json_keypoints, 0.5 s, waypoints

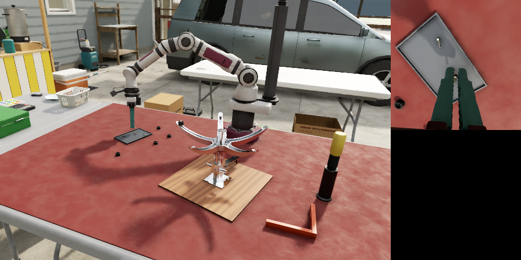R 195 -476 45, 12 4 -99, -86 -50 -13, 6. Camera 1217 218 557, -86 -32 -40, -36 93 3
{"arm": {"points": [179.8, -480.9, 163.6, 205.7, -469.7, 46.3, 183.3, -482.8, 43.0]}}

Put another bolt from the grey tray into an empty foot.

{"arm": {"points": [93.1, -449.0, 155.3, 162.2, -452.7, 56.7, 151.1, -468.8, 51.6]}}
